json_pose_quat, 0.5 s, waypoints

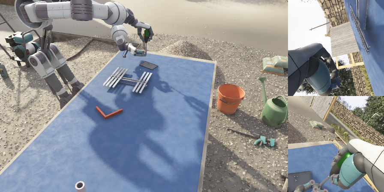R 738 189 295, 16 9 -98, 83 52 19, 21, tips 21 35 153, 34 77 155, 9 77 154. L 744 191 163, 95 26 -17, -30 91 -28, 0, tips 24 -50 133, 28 -65 135, 9 -54 84. Base. Camera 1231 -1426 968, -24 77 -59, 95 31 2
{"right": {"position": [0.738, 0.189, 0.295], "rotation": [0.048, 0.483, 0.870, 0.081], "gripper": 0.021, "thumb": [0.021, 0.035, 0.153], "index": [0.034, 0.077, 0.155], "middle": [0.009, 0.077, 0.154]}, "left": {"position": [0.744, 0.191, 0.163], "rotation": [0.644, -0.209, 0.736, -0.005], "gripper": 0.000, "thumb": [0.024, -0.050, 0.133], "index": [0.028, -0.065, 0.135], "middle": [0.009, -0.054, 0.084]}, "base": [0.000, 0.000, 0.000]}

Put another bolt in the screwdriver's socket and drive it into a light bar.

{"right": {"position": [0.736, 0.189, 0.295], "rotation": [0.063, 0.614, 0.784, 0.071], "gripper": 0.007, "thumb": [0.026, 0.063, 0.144], "index": [0.030, 0.057, 0.147], "middle": [0.008, 0.067, 0.150]}, "left": {"rotation": [0.643, -0.211, 0.737, -0.002], "gripper": 0.001, "thumb": [0.024, -0.052, 0.132], "index": [0.029, -0.061, 0.133], "middle": [0.009, -0.055, 0.083]}}
